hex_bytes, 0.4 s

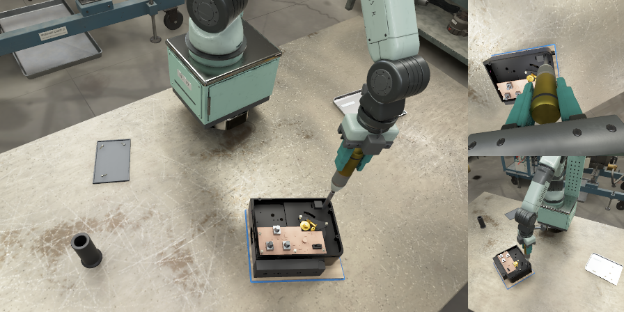R 295 588 441, -3 100 -6, 100 3 6, 34. Camera 829, 6 80 60, 100 -8 0

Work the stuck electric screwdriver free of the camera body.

80680984B8027F67FFFFF
